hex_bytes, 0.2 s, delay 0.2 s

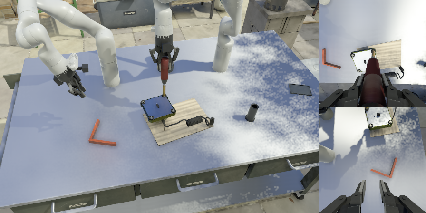R -342 823 838, 34 94 7, 20 1 -98, 31. L 23 778 958, 3 97 -25, 98 2 19, 38. Camera 1064, 0 74 67, 100 0 0

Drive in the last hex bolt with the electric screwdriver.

800800800800800800A237FF800800800800800FFF
